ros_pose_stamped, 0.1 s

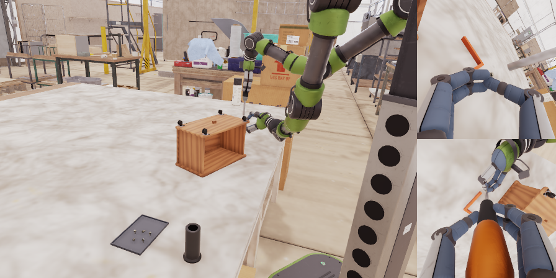R 673 8 272, -16 19 -97, -83 51 24, 19, tips 0 -18 145, 12 19 146, -12 16 146. L 645 32 101, 87 39 -29, 47 -57 67, 0, tips 0 4 128, 12 -4 130, -12 -5 130. Base. Camera -490 1005 565, 78 -52 -35, -54 -84 4
right_pose: {position: {x: 0.6728, y: 0.0084, z: 0.2720}, orientation: {x: 0.479, y: -0.869, z: -0.123, w: 0.023}}
right_gripper: {position: 0.0186}
right_thumb: {thumb_x: 0.0000, thumb_y: -0.0181, thumb_z: 0.1446}
right_index: {index_x: 0.0115, index_y: 0.0188, index_z: 0.1461}
right_middle: {middle_x: -0.0115, middle_y: 0.0163, middle_z: 0.1464}
left_pose: {position: {x: 0.6453, y: 0.0317, z: 0.1015}, orientation: {x: 0.663, y: 0.453, z: 0.586, w: 0.107}}
left_gripper: {position: 0.0000}
left_thumb: {thumb_x: 0.0000, thumb_y: 0.0041, thumb_z: 0.1276}
left_index: {index_x: 0.0115, index_y: -0.0038, index_z: 0.1296}
left_middle: {middle_x: -0.0115, middle_y: -0.0045, middle_z: 0.1300}
base: {forward: 0.0000, left: 0.0000, turn_left: 0.000}

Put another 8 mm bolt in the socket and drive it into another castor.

right_pose: {position: {x: 0.6718, y: 0.0088, z: 0.2686}, orientation: {x: 0.479, y: -0.869, z: -0.123, w: 0.021}}
right_gripper: {position: 0.0040}
right_thumb: {thumb_x: 0.0000, thumb_y: 0.0021, thumb_z: 0.1362}
right_index: {index_x: 0.0115, index_y: 0.0027, index_z: 0.1401}
right_middle: {middle_x: -0.0115, middle_y: 0.0005, middle_z: 0.1396}
left_pose: {position: {x: 0.6451, y: 0.0314, z: 0.1015}, orientation: {x: 0.663, y: 0.452, z: 0.586, w: 0.107}}
left_gripper: {position: 0.0003}
left_thumb: {thumb_x: 0.0000, thumb_y: 0.0040, thumb_z: 0.1275}
left_index: {index_x: 0.0115, index_y: -0.0036, index_z: 0.1287}
left_middle: {middle_x: -0.0115, middle_y: -0.0026, middle_z: 0.1291}
base: {forward: 0.0000, left: -0.0001, turn_left: 0.000}
